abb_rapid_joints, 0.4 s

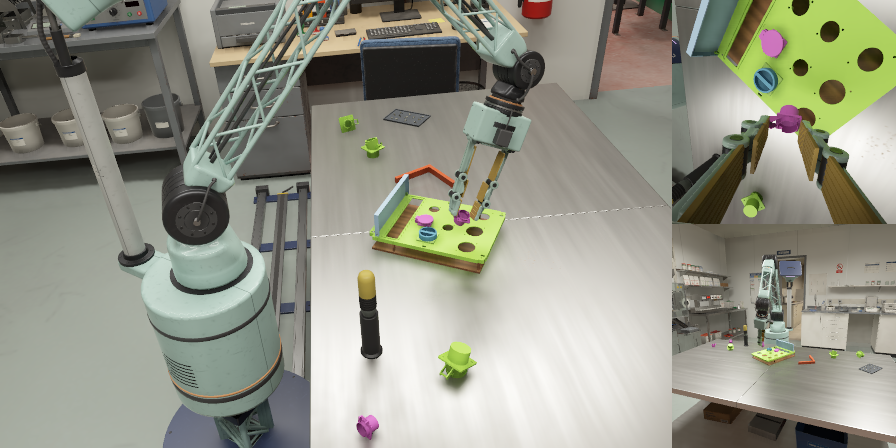R joints 43 35 104 -10 65 104, 448 -461 907, -40 16 -90, 56 -74 -38, 43. Torso joints 6. Base. Camera -683 -901 1708, 66 49 -57, 54 -84 -9
MoveAbsJ [42.7,35.5,103.6,-10.3,65.3,104.0], vmax, fine, tool0;
g_MoveTo 42.7;
Set_torso [6.4];
Set_base [0.0,0.0,0.0];

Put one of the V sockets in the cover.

MoveAbsJ [36.8,34.6,103.9,-12.2,63.4,126.7], vmax, fine, tool0;
g_MoveTo 33.9;
